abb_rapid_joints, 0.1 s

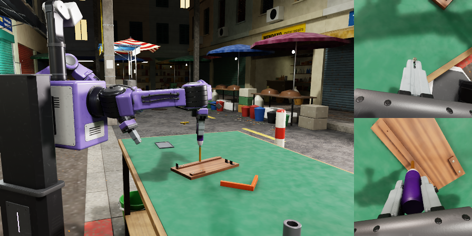R joints 108 75 74 94 -48 -111 -67, 492 -434 932, -2 3 -100, -86 -52 0, 31. L joints 127 -3 36 98 22 -24 105, 459 -101 863, 0 -58 -82, -100 -1 0, 2. Torso joints 696. Base. Camera -749 -840 1203, 91 39 -15, 39 -92 0
T_ROB_R: MoveAbsJ [107.9,74.9,73.5,94.2,-47.7,-110.9,-66.6], vmax, fine, tool0;
T_ROB_R: g_MoveTo 31.2;
T_ROB_L: MoveAbsJ [126.8,-2.6,36.1,97.5,21.8,-23.8,104.5], vmax, fine, tool0;
T_ROB_L: g_MoveTo 1.8;
Set_torso [695.6];
Set_base [0.0,0.0,0.0];

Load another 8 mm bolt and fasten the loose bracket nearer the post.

T_ROB_R: MoveAbsJ [107.3,75.0,73.3,94.2,-48.1,-109.8,-67.3], vmax, fine, tool0;
T_ROB_R: g_MoveTo 21.6;
T_ROB_L: MoveAbsJ [126.7,-2.7,36.1,97.2,21.8,-24.0,104.6], vmax, fine, tool0;
T_ROB_L: g_MoveTo 0.0;
